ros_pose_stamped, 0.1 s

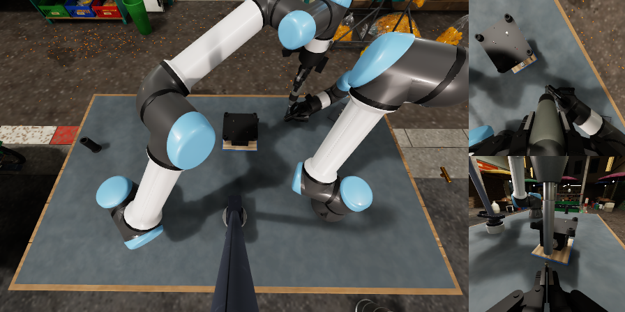R 456 -262 112, -35 88 -32, 93 37 0, 2. L 449 -241 330, 1 1 -100, 85 -53 0, 36. Camera -99 0 842, 43 0 -90, 1 -100 0
right_pose: {position: {x: 0.4564, y: -0.2616, z: 0.1117}, orientation: {x: -0.455, y: -0.673, z: -0.327, w: 0.482}}
right_gripper: {position: 0.0016}
left_pose: {position: {x: 0.4490, y: -0.2413, z: 0.3302}, orientation: {x: -0.876, y: -0.482, z: -0.005, w: 0.002}}
left_gripper: {position: 0.0356}

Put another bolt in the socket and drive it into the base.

right_pose: {position: {x: 0.4564, y: -0.2616, z: 0.1118}, orientation: {x: -0.455, y: -0.673, z: -0.327, w: 0.482}}
right_gripper: {position: 0.0000}
left_pose: {position: {x: 0.4490, y: -0.2413, z: 0.3308}, orientation: {x: -0.876, y: -0.482, z: -0.005, w: 0.002}}
left_gripper: {position: 0.0266}
